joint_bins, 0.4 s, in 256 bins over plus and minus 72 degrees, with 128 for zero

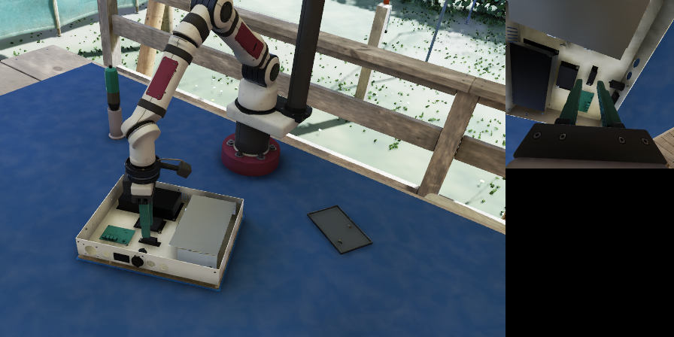R joints -1 43 94 -12 50 42, 439 10 61, 0 1 -100, 82 57 0, 28. Camera 969 546 768, -71 -39 -58, -54 84 9

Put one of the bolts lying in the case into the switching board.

127 122 133 128 129 80 141
